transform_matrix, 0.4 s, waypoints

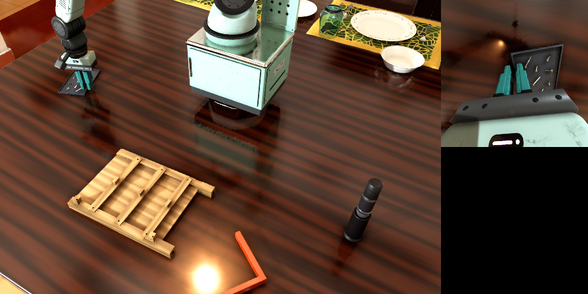R 202 -480 23, 1 0 -100, 36 -93 0, 13. Camera 919 451 813, -61 -34 -71, -49 87 0
matrix: 0.932 0.363 0.007 0.202 0.363 -0.932 0.004 -0.480 0.008 -0.001 -1.000 0.023; gripper: 0.013

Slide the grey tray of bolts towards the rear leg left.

matrix: 0.932 0.363 0.007 0.202 0.363 -0.932 0.004 -0.479 0.008 -0.001 -1.000 0.017
